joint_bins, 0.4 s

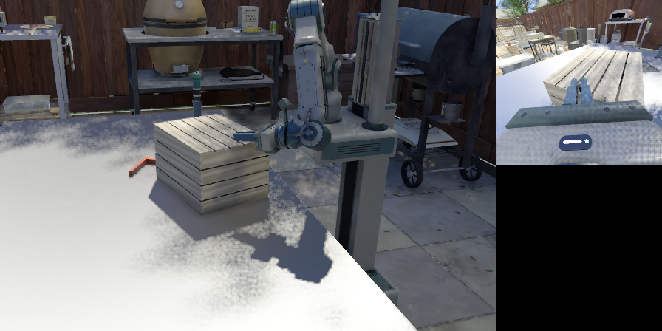R joints -51 50 15 101 -78 99 -27, 458 303 220, 70 -70 -17, -71 -71 1, 6. Torso joints 527. Base. Camera 855 1555 662, -30 -88 -37, -95 31 2

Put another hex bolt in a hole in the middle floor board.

128 128 128 132 129 127 132 0 128 128 128 128
